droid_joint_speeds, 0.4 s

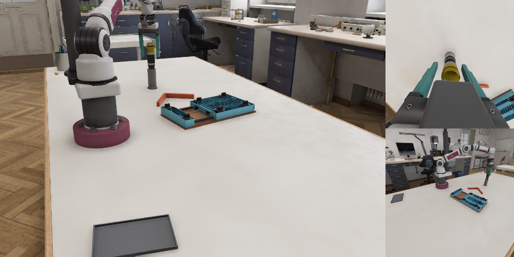R joints -59 58 44 -24 84 -25, 302 498 919, 6 12 -99, 86 -51 -1, 60. Camera -106 -1009 1186, 35 86 -38, 93 -38 0

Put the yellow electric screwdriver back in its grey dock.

[0.00, -0.12, -0.34, -0.23, 0.54, -0.22, 0.25]
